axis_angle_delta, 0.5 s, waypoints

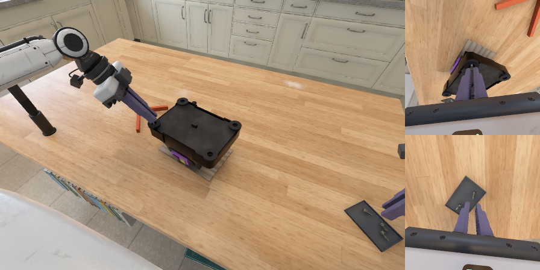R 526 -322 57, 0 -1 -100, 97 -24 0, 16. L 482 363 160, 26 -46 -85, 88 48 1, 7. Base. Head 25 47. Camera 142 33 557, 62 29 -73, 42 -91 0

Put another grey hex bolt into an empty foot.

right position: 0.0 0.0 0.0
left position: 0.3 -0.6 -0.2; rotation: 0.88 0.48 0.00 9.7; gripper: 0.0
base: 0.0 0.0 0.0
